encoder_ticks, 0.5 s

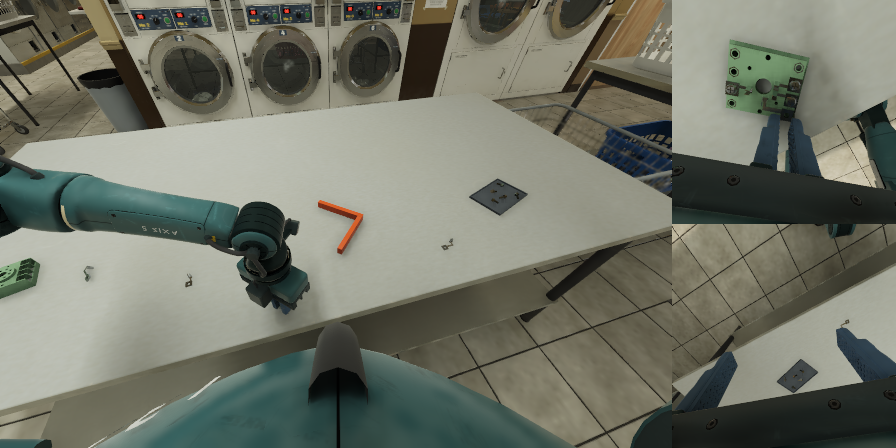R joints -5 118 21 93 119 -102 13, 369 -453 345, 0 0 -100, 0 100 0, 110. L joints 88 35 -107 123 -102 76 59, 336 105 27, 0 1 -100, -50 -87 -1, 12. Torso joints 315. Base. Head 0 46. Camera 110 1 484, 69 0 -72, 1 -100 0
1994,3387,2288,3107,3403,883,2192,110,3046,2451,828,3446,891,2912,2722,12,315,0,0,2048,2052,2572

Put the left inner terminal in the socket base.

1994,3387,2288,3107,3403,883,2192,110,3055,2453,836,3451,903,2920,2723,17,315,0,0,2048,2052,2572
